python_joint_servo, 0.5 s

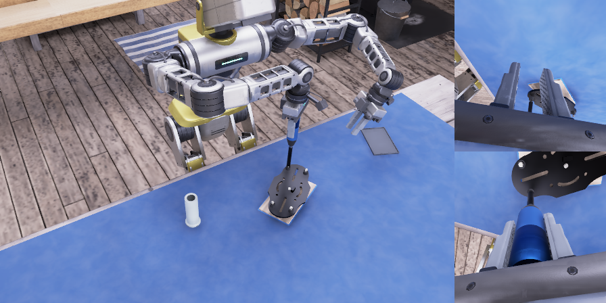R joints 103 -1 -92 94 -78 87 60, 342 92 971, 2 0 -100, 57 -82 1, 34. L joints 54 84 -62 104 112 -81 93, 351 346 883, -10 -45 -89, 98 -22 0, 26. Torso joints 371. Base. Camera 1171 -601 1854, -65 36 -68, 48 88 0
right.servo_j([1.797, -0.019, -1.606, 1.637, -1.365, 1.518, 1.041])
right.gripper.move(0.034)
left.servo_j([0.945, 1.458, -1.084, 1.807, 1.961, -1.419, 1.617])
left.gripper.move(0.026)
torso.move(0.371)
base.move(0.000, 0.000, 0.000)

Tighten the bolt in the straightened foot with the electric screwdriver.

right.servo_j([1.789, -0.019, -1.612, 1.635, -1.367, 1.513, 1.037])
right.gripper.move(0.000)
left.servo_j([0.946, 1.457, -1.084, 1.806, 1.961, -1.421, 1.617])
